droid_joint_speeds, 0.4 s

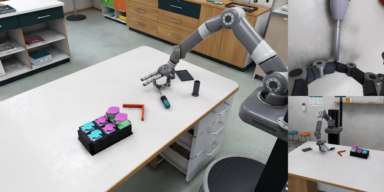R joints 8 48 10 92 26 35 -97, 732 98 20, 26 40 -88, 49 73 48, 0, tips 0 -11 157, 30 112 167, 0 6 160, -30 114 166. Torso joints 680. Base. Camera -129 1197 915, 55 -61 -57, -74 -67 1

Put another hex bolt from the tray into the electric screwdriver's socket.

[0.00, 0.03, -0.02, -0.07, -0.03, 0.04, 0.01, 1.00, 0.000, 0.000, 0.000, 0.000, 0.000, 0.000, 0.000, 0.000, 0.000, 0.000, 0.000, 0.000, 0.000, 0.000, 0.000, 0.000]
